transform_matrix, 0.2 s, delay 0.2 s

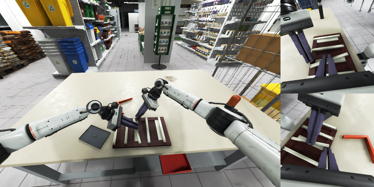R 551 -18 30, -14 52 -84, 97 26 0, 6. L 475 -4 38, -1 -75 -66, -100 1 0, 8. Base. Head -4 38. Camera 156 -6 529, 79 -5 -61, -7 -100 0
right matrix: -0.214 0.966 -0.142 0.551 0.812 0.257 0.523 -0.018 0.542 -0.004 -0.840 0.030; gripper: 0.006
left matrix: -0.008 -1.000 -0.010 0.475 -0.661 0.013 -0.750 -0.004 0.750 0.000 -0.661 0.038; gripper: 0.008
base: 0.000 0.000 0.000
head: -0.068 0.662

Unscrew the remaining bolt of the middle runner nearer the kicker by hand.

right matrix: -0.215 0.966 -0.143 0.552 0.813 0.258 0.523 -0.018 0.542 -0.004 -0.840 0.030; gripper: 0.000
left matrix: -0.007 -1.000 -0.013 0.474 -0.668 0.015 -0.744 -0.003 0.744 0.004 -0.668 0.033; gripper: 0.009
